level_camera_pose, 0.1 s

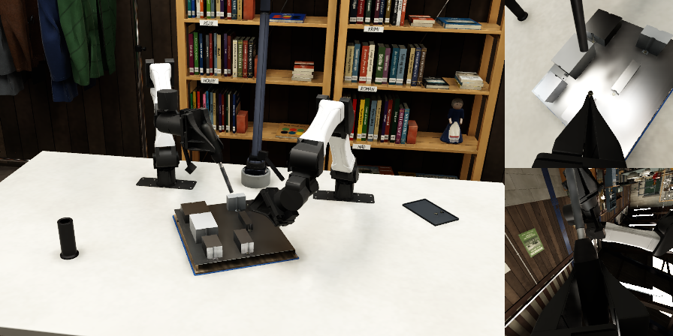R -89 527 1349, 80 -8 -59, 60 4 80, 32. L 9 663 1276, -64 72 25, 64 34 69, 1. Camera 791, 1 40 92, 100 -2 0
R478632587580492441560504580032 L502666569436572525564534569001

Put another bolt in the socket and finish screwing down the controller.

R478632587580492440560504580022 L496665573435570529566532568000
